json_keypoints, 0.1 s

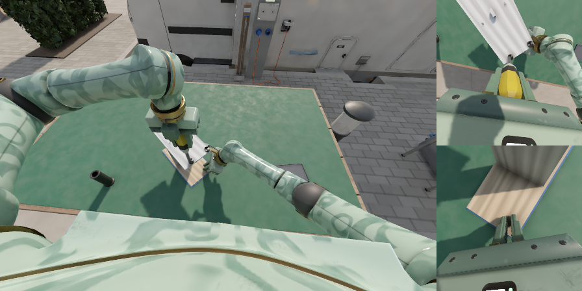R 407 96 21, 0 57 -82, 100 1 0, 9. L 340 132 326, 1 0 -100, 1 -100 0, 33. Base. Head 5 57. Camera 112 7 677, 55 5 -84, 9 -100 0
{"right": {"points": [406.6, 27.4, 119.6, 391.8, 96.1, 21.3, 421.2, 96.4, 21.4]}, "left": {"points": [338.7, 132.1, 446.0, 340.1, 105.6, 326.0, 339.5, 158.2, 325.9]}, "base": [0.0, 0.0, 0.000], "head": [0.094, 0.991]}

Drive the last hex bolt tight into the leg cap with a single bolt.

{"right": {"points": [406.6, 27.4, 118.4, 391.6, 96.0, 19.9, 421.3, 96.2, 20.0]}, "left": {"points": [338.0, 132.0, 453.6, 339.4, 121.9, 333.6, 339.2, 141.9, 333.6]}, "base": [0.0, -0.1, 0.000]}
